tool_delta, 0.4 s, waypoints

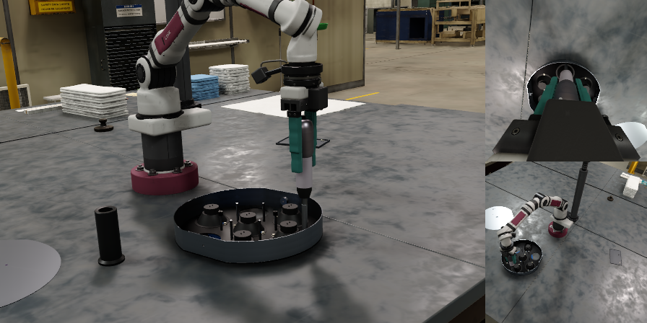R 95 271 946, 0 100 0, -60 0 -80, 35. Camera 435, -1 27 96, 100 5 0

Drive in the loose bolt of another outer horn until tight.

R499497499498500500465
